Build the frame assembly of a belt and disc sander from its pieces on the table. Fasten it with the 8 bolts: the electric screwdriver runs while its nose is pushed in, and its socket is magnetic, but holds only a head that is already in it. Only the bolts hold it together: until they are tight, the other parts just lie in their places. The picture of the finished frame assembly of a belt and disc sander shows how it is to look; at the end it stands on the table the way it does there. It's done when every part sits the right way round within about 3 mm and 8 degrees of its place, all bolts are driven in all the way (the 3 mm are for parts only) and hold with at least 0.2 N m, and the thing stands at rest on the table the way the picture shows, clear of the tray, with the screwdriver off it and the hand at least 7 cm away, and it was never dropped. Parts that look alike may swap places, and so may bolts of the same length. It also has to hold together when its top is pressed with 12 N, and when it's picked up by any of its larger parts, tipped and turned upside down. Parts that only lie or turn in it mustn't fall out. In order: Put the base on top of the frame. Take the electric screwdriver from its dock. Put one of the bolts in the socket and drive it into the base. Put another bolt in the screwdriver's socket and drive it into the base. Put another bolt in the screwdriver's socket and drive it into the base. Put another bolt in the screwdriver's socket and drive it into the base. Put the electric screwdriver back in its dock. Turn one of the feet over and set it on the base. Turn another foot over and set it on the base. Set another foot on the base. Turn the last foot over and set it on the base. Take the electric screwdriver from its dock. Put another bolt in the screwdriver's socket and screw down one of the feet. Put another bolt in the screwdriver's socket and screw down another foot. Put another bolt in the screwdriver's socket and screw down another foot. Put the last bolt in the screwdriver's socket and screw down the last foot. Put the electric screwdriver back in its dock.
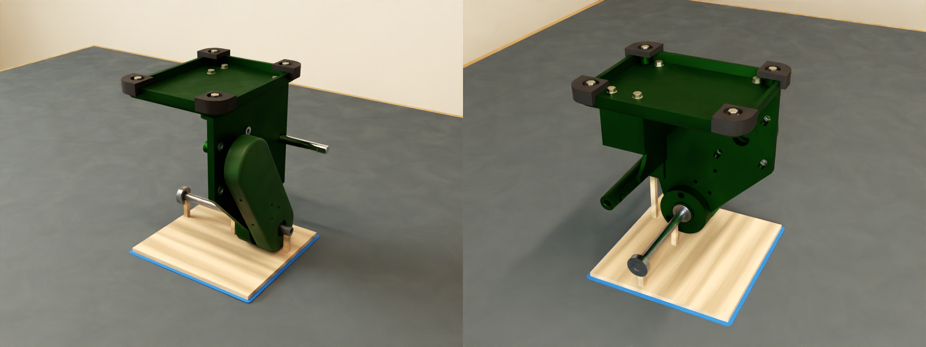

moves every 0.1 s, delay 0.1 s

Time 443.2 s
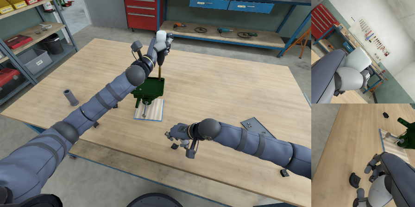C550 R524651318506600496418507557022t517521607i516573608m507544574r490541566l479539560e613593272 L519562386595491530531517406000t537435602i519466573m505467572r491472569l479472567e423603304 E507550

L494477501499500501500
L479478508495499502500r499484485e475468512
L462481515492498503500m500488483
L453483517490497503500
L452486517490497503500e459457500
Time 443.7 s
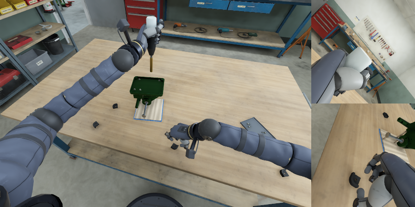C550 R524652318505600496418507557022t517521607i516573608m507544574r490541566l479539560e613593272 L504552392594497534534507406000t537435602i519466573m506467572r492472569l479472567e409587309 E507550

L452488516490498503500
L451489515490498503500r498484486
L451491513490497503500
L450494511490497503500
L449496509490498503500e473466484
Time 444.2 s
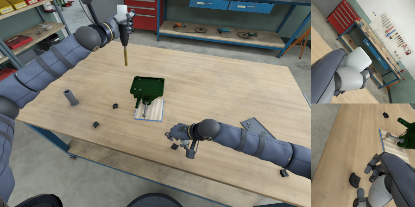C550 R524652318505600496418507557022t517521607i516573608m507544574r490541566l479539560e613593272 L480548400592506538538493408000t537435602i519466573m506467572r492472569l479472567e393570305 E507550

L449497508490498503500
L449498507493497502500i502490479
L449502505495497502500
L449504504498498502500
L450505503500498501500
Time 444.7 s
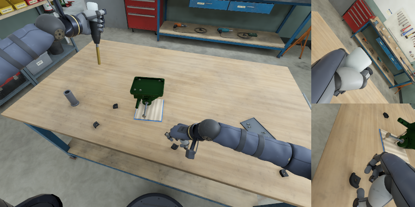C550 R524652318505600496418507557022t517521607i516573608m507544574r490541566l479539560e612593271 L451549404590513541543482412000t537435602i519466573m506467572r492472569l479472567e381559296 E507550

L450507502503497500500
L451509501506497500500
L451513499508498501500
L452516496509498501500
L454518494509497500500m499488483
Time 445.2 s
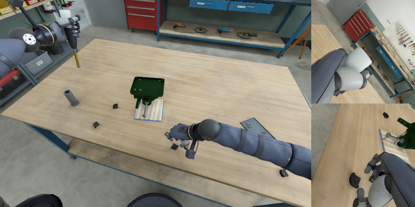C550 R524652318505600496418507557022t517521607i516573608m507544574r490541566l479539560e613593271 L423555405588509547547491412000t537435602i519466573m506467572r492472569l479472566e374561285 E507550

L458519493509497500500l499489481e498529485
L461521491510498500500
L463523488510498500500m500488483
L466527484510497500500
L469530480510498500500t497494497i503491479
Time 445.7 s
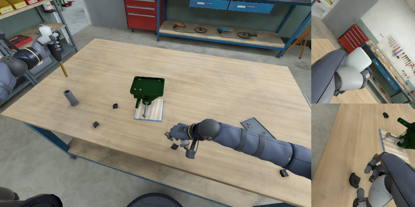C550 R524652318506600496418507557022t517521607i516573608m507544574r490541566l479539560e613593271 L400567400585499552552506415000t537434602i519465573m505467572r491472568l479472566e374579276 E507550

L475533481509498500500e522547489
L483533486507498500500
L492527493
L499516498
L502508499501501501500r497485486
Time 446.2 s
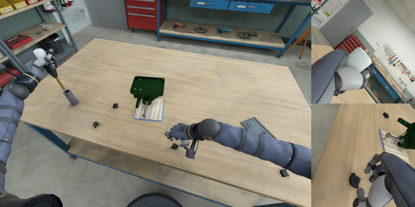C550 R524651318506600496418507557022t517521607i516573608m507544574r490541566l479539560e613593271 L389585393583492555555515418000t537435602i520465573m505467572r491472568l479472566e385601271 E507550

hold
hold
L501498500l500489481
Lr498484486
hold
hold
Lt497494496
hold
Lr499484487
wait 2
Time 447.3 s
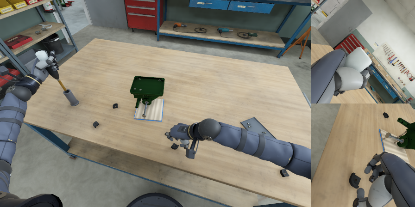C550 R524652318506600496418507557022t517521607i516573608m507544574r490541566l479539560e613593272 L390586393584491554555516418000t537435601i520465573m505467572r491472568l479472566e386602271 E507550

hold
Lm501488484l499489481
hold
hold
hold
Lr498484486
hold
Lm500488483
Lt497495497
hold
hold
Lm500488484r497484486
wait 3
Lr498484487
Lm499488484
hold
Lt497495498i502491479
hold
L500502499m500488484
L500511499500500500500
L500520499
L501526500
L501529500
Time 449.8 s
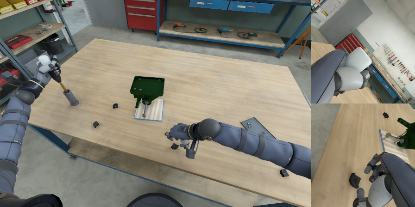C550 R524651318506600496418507557022t517521607i516573608m507544574r490541566l479539560e613593272 L390594393584491554555515418000t537435602i519465573m505467572r491472568l479472566e390605273 E507550

L501530499r499484486l500489481
L501528499t497495496
L501524500
L500519500m500488484
L500512500
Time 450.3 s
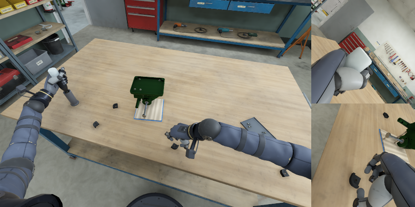C550 R524652318506600496418507557022t517521607i516573608m507544574r490541566l479539560e613593272 L390609393584491554555515418000t536434601i519465572m505467572r492472568l479472566e396609276 E507550

L500508500m501488484
L500505500t497495498
L500502499l499489481
hold
Lm500488484r498484486
Lt497495497
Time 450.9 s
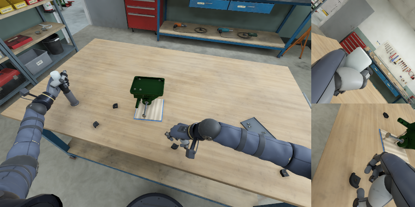C550 R524652318506600496418507557022t517521607i516573608m507544574r490541566l479539560e613593272 L390612393584491554554516418000t536435602i519465572m506467572r492472568l479472566e397609277 E507550

hold
hold
Lr497484487
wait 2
Lt499500500i501493491m500493492r499491491l499493490
Lt499503503i501497498m500494494
Lt498516513i501497523m500494509r499494499l500496494
Lt489546524i502475547m499478537r499490524l500497508
Lt485556521i503445550m499452550r497462549l497479534
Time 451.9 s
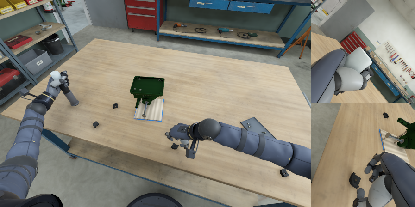C550 R524651318506600496418507557022t517521607i516573608m507544574r490541566l479539560e613593272 L390612393584491554554515418000t536444610i520464584m505464578r491470572l478470569e397609277 E507550

Lt483556510i502439531m499436541r497429548l493444538
Lt487538498i500455505m499448517r498431528l494434526
Lt492521495i499479496l494446502
Li499490497m500489499l500474492
Lr500496499
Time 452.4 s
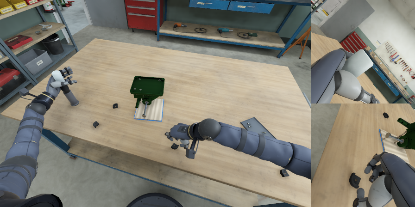C550 R524651318506600496418507557022t517521607i516573608m507544574r490541566l479539560e613593272 L390612393584492554554516418094t517508624i522399626m504398626r488397623l470405607e397609277 E507550

Ll502496498
Lt500501500
hold
hold
hold
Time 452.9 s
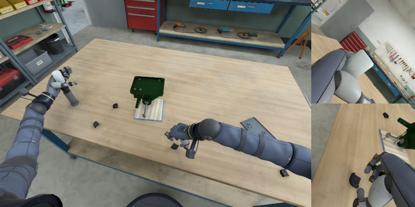C550 R524651318506600496418507557022t517521607i516573608m507544574r490541566l479539560e613593272 L390612393584492554554516418096t515512623i521394624m504394626r488393622l472396602e397609277 E507550

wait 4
L500500500
L498500498
L494500496
L488501492
L482502488
L477502485
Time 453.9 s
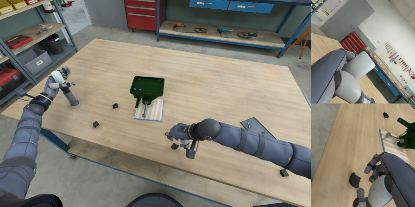C550 R524652318505600496418507557022t517521607i516573608m507544574r490541566l479539560e613593272 L386612390584492554554515418096t515512623i521394624m504394626r488393622l472395602e395609276 E507550

L474502484
L474503483
L475503484
L479502486
L484501490
